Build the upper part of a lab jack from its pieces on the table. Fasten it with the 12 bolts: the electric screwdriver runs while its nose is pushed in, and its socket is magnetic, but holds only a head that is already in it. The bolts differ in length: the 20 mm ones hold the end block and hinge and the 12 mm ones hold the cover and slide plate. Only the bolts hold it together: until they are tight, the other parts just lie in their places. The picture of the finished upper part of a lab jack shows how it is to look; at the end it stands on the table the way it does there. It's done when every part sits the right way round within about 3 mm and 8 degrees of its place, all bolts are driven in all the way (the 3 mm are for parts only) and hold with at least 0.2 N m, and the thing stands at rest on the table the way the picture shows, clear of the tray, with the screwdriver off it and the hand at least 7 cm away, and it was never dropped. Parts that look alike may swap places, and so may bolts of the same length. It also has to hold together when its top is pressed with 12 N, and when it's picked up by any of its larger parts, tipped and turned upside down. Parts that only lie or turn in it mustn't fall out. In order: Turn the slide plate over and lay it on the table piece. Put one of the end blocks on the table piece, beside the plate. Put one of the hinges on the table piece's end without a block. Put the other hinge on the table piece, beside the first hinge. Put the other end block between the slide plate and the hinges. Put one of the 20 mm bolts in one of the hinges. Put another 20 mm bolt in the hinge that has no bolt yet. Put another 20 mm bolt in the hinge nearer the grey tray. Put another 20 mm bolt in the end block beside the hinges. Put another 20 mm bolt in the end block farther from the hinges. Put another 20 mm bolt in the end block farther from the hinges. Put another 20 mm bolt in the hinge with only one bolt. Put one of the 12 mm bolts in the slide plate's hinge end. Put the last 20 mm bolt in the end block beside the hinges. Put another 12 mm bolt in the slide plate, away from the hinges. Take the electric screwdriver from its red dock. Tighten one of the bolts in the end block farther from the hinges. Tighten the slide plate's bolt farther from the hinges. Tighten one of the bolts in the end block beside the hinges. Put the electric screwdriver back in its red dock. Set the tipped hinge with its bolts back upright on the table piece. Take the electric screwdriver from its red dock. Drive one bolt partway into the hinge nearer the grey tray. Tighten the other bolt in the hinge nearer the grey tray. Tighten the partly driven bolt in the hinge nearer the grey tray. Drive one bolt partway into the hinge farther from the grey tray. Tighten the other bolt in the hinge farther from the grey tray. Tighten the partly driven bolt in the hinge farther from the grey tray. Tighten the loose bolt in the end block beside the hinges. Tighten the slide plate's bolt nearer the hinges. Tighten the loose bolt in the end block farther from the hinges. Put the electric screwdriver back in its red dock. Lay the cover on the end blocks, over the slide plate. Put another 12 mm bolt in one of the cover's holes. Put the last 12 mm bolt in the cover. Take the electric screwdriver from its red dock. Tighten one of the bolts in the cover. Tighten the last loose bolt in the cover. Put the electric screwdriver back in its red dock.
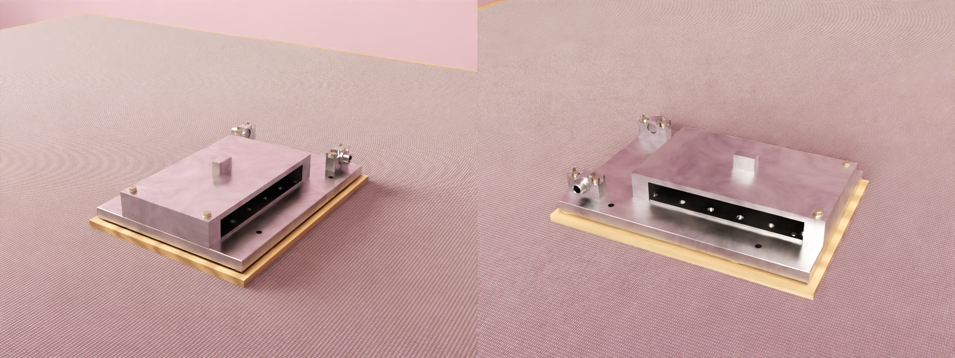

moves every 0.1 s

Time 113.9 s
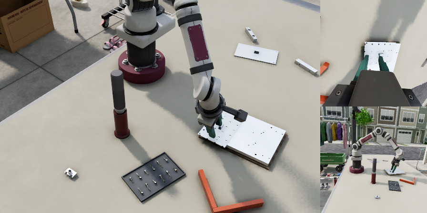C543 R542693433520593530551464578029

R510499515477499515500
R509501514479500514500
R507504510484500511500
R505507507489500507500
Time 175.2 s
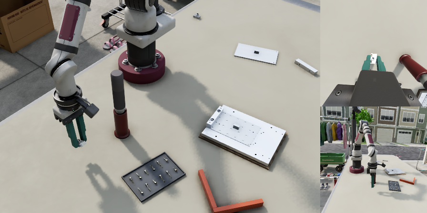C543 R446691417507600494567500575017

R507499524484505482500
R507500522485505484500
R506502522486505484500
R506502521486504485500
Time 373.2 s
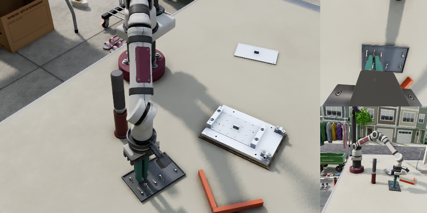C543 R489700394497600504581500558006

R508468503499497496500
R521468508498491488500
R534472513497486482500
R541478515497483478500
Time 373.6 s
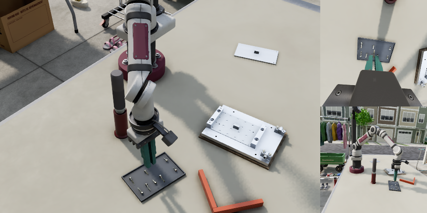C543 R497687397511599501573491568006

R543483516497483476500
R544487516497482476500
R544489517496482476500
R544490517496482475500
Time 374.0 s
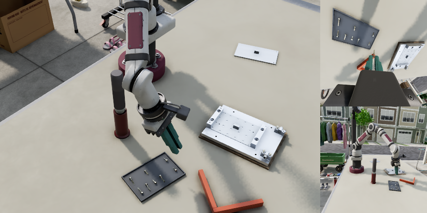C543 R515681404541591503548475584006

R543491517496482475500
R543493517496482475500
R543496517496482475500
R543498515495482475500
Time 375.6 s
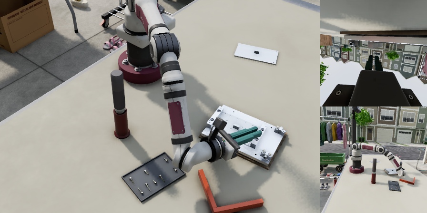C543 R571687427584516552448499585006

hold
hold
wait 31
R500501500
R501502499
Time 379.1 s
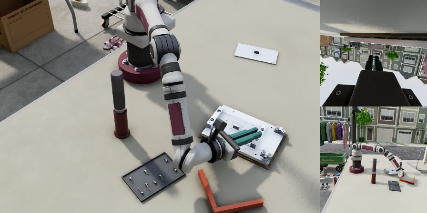C543 R571688427584516552448499585006

R501503499
R501503499
hold
R500502500
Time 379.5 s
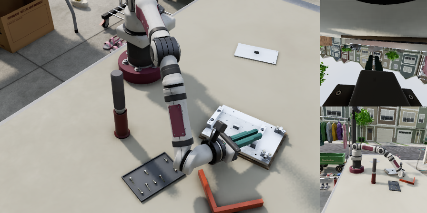C543 R571689426584516552447499585006

R500502500
R500502500
R500503500
R501505500
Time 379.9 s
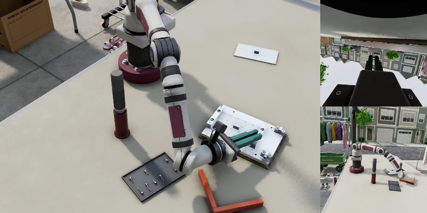C543 R571690426584515552448499585006

R501506500
R500506500
R500505500
hold
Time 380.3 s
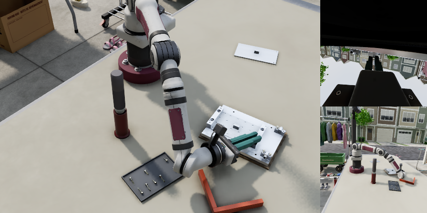C543 R571692427584516552447498585006

hold
hold
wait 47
R500500500500500500514
R500500500500500500506
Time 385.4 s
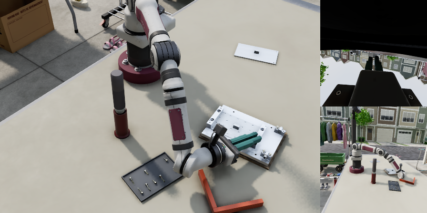C543 R571692427584516552448499585006

hold
hold
hold
hold
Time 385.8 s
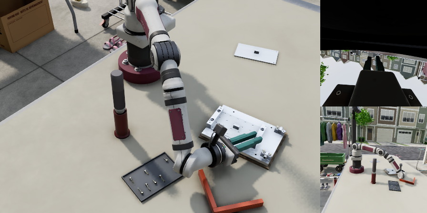C543 R571692427584516552448499585012

R500499500
R500493500
R498486499499499501500
R490481496495495502500
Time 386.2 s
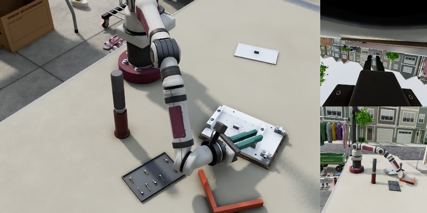C543 R571691426584516552448499585012

R481480492489490502500
R473485488483485503500
R467491486479482504500
R464495485477481505500
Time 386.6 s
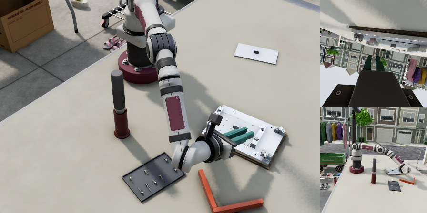C543 R561683422572533561432514572012

R464497486477480505500
R463497487477480505500
R463497488477480505500
R464499488477480505500
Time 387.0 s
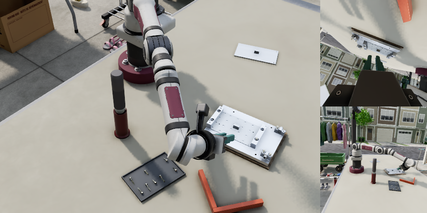C543 R547682417554555564416527548012

R464501488477480505500
R465502488477480505500
R465502488476479506500
R464503487476479506500
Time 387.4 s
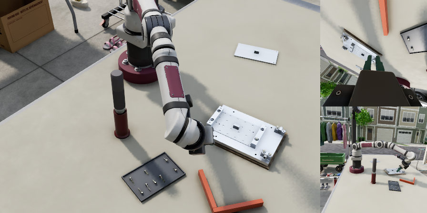C543 R531683411531580551405531508012

R464504486476480506500
R464505486476480506500
R464507486476480506500
R463511485477480506500
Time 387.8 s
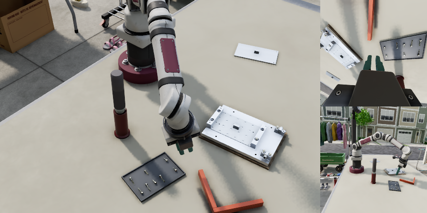C543 R516686405514595527406522472012

R463515485477481506500
R466522486479482505500
R473528488482485504500
R482528493488490503500
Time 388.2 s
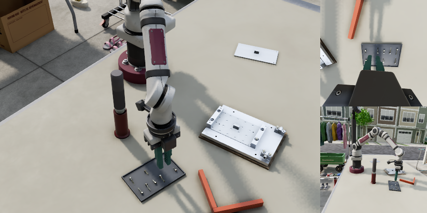C543 R502695399505600501416504446012

R492522497494495502500
R497512499
R499505500499500501500
hold
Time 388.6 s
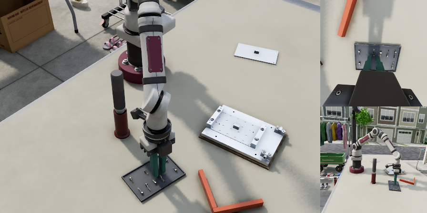C543 R500700398503600496418500442012

hold
hold
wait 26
R500501500
R500504500
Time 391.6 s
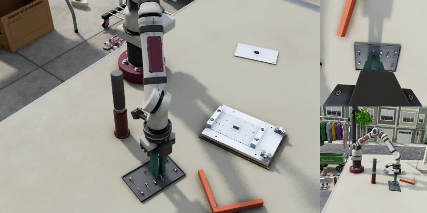C543 R500701398503600496418500443012

R501507500
R501507500
R500505500
hold
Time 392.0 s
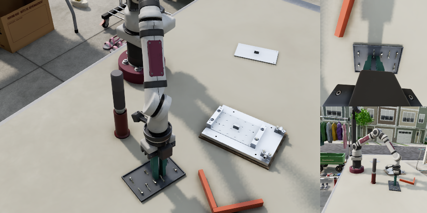C543 R500703398503600496418500443012

R500501500
R500500500500500500488
hold
hold
hold
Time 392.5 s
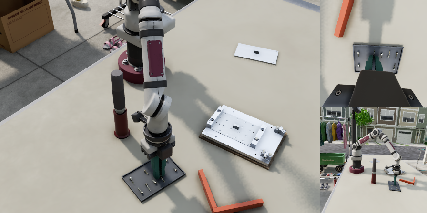C543 R500704398503600496418500443006

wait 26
R500497500
R500490500
R501480500
R502471501500499501500
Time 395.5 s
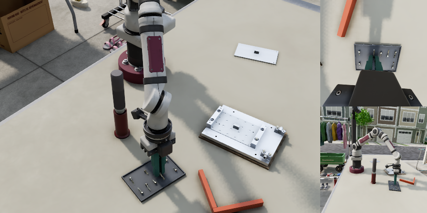C543 R500701398503600495418499443006

R507467508501495506500
R515468518503489514500
R521473526505485520500
R523480529506483523500
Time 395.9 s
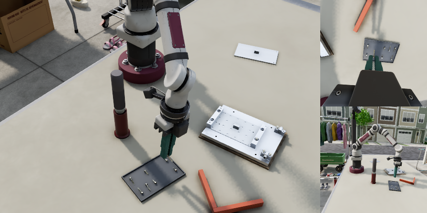C543 R505686404486599497428488432006

R523486529506483524500
R523489528505483524500
R524491528505483523500
R524492528505483523500
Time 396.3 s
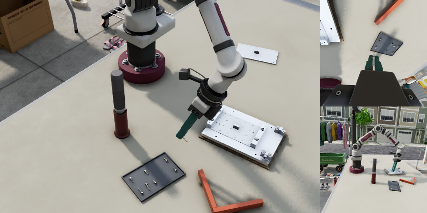C543 R515681416455589496454473416006

R523494528505483524500
R523496529505483524500
R523497529506483523500
R522498529505483523500
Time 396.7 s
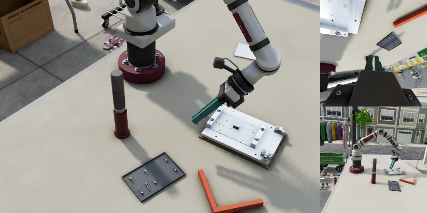C543 R524678428430570486487469406006

R522500529505482523500
R523502529505483523500
R523504528505483523500
R523506527505483523500
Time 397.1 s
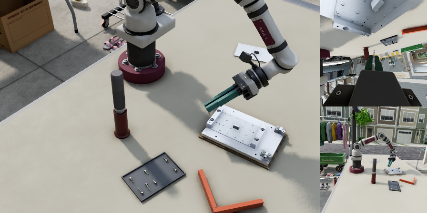C543 R534678440416545470521476405006

R523507527505483523500
R523509528505483523500
R519513524504485519500
R513518516502490513500
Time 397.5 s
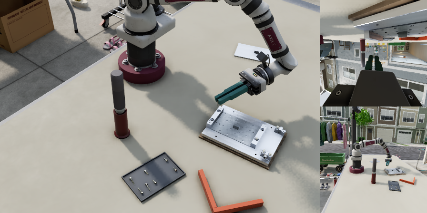C543 R543682451415520451548493413006

R507518508501495507500
R503514503
R501509500
hold
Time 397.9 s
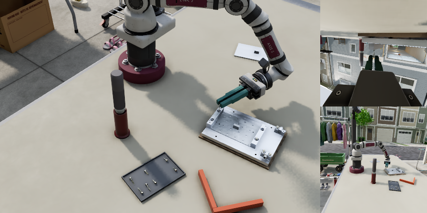C543 R545688454416515448552497415006

hold
hold
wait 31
R499501500
R499503500
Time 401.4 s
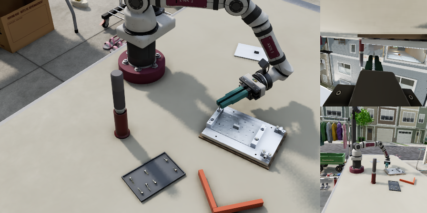C543 R545688453416515448552497415006

R500504500
hold
R500502500
R500502500
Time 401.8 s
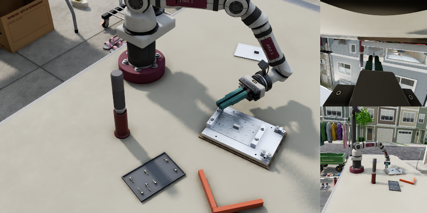C543 R545690453416515448552497415006

R500503499
R500503500
R500503500
R500504500
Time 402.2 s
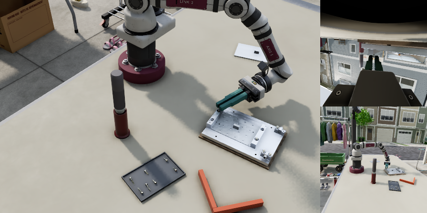C543 R545691453416515448552497415006

R500504500
R500504500
R500503500
hold
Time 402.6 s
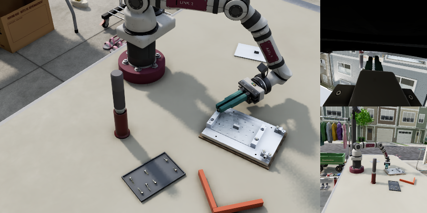C543 R545692453416515448552497415006

hold
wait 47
R500500500500500500515
R500500500500500500506
hold
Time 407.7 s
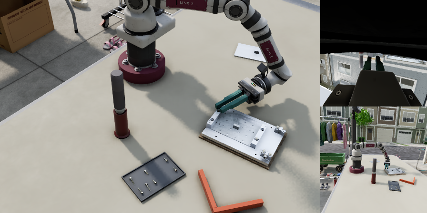C543 R545692453416515448552497415012

hold
hold
R500494500
R500487499500500499500
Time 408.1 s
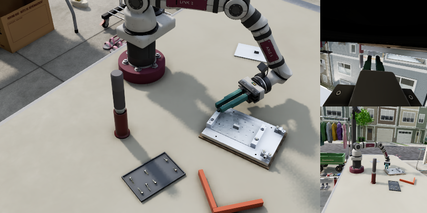C543 R545691453416515448552497415012

R495483493499504495500
R488482485497509490500
R481484476496514485500
R476488471495517481500
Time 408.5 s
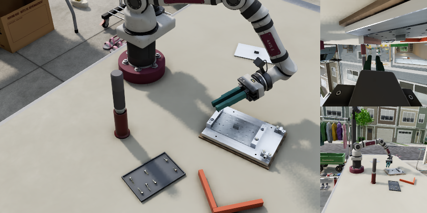C543 R539684446413528460538486409012

R472492469495518478500
R471495469495518478500
R472497469495519478500
R472499468494519478500
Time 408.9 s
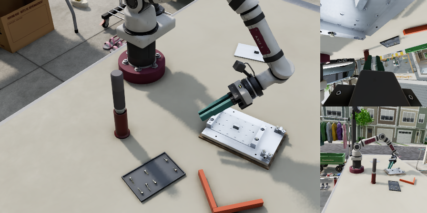C543 R527682433418553480505472404012

R471499468494518478500
R471499467494518477500
R472501467494518477500
R472503468495518478500
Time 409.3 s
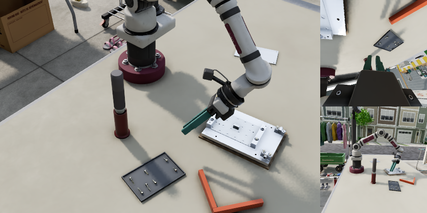C543 R515683419436577495469469410012

R472503468495518478500
R472503468494518478500
R472505467494519478500
R472508467494519478500
